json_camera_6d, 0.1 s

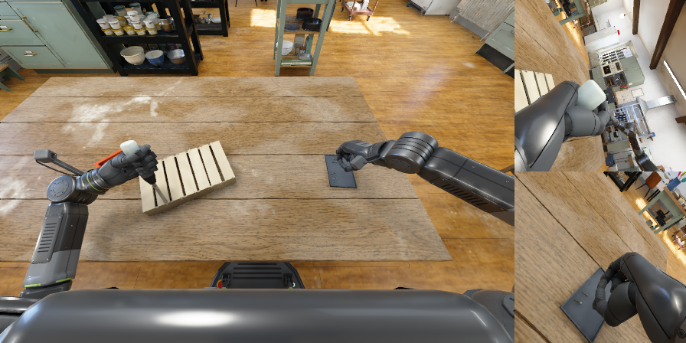R 290 -20 591, 0 53 85, -26 -82 51, 0, tips 18 42 106, 19 51 107, 7 45 63, -10 43 56, -22 42 51. L -262 -35 428, 93 0 -36, -25 71 -66, 0, tips 35 -63 103, 20 -37 69, 6 -35 69, -9 -31 65, -22 -29 63. Base. Head 0 53. Camera 1324, 0 -53 -85
{"right": {"position": [0.290, -0.020, 0.591], "rotation": [-0.965, 0.220, -0.142, -0.262, -0.819, 0.511], "gripper": 0.000, "thumb": [0.018, 0.042, 0.106], "index": [0.019, 0.051, 0.107], "middle": [0.007, 0.045, 0.063], "ring": [-0.010, 0.043, 0.056], "little": [-0.022, 0.042, 0.051]}, "left": {"position": [-0.262, -0.035, 0.428], "rotation": [-0.256, -0.703, -0.664, -0.248, 0.711, -0.657], "gripper": 0.000, "thumb": [0.035, -0.063, 0.103], "index": [0.020, -0.037, 0.069], "middle": [0.006, -0.035, 0.069], "ring": [-0.009, -0.031, 0.065], "little": [-0.022, -0.029, 0.063]}, "base": [0.000, 0.000, 0.000], "head": [0.001, 0.931]}

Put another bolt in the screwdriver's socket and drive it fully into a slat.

{"right": {"position": [0.290, -0.020, 0.591], "rotation": [-0.965, 0.220, -0.142, -0.261, -0.819, 0.511], "gripper": 0.000, "thumb": [0.019, 0.048, 0.103], "index": [0.020, 0.047, 0.105], "middle": [0.007, 0.045, 0.063], "ring": [-0.010, 0.043, 0.057], "little": [-0.021, 0.042, 0.051]}, "left": {"position": [-0.269, -0.049, 0.434], "rotation": [-0.280, -0.752, -0.597, -0.248, 0.657, -0.712], "gripper": 0.000, "thumb": [0.034, -0.065, 0.102], "index": [0.021, -0.045, 0.056], "middle": [0.006, -0.046, 0.058], "ring": [-0.011, -0.043, 0.054], "little": [-0.023, -0.040, 0.046]}, "base": [0.000, 0.000, 0.000], "head": [0.001, 0.931]}
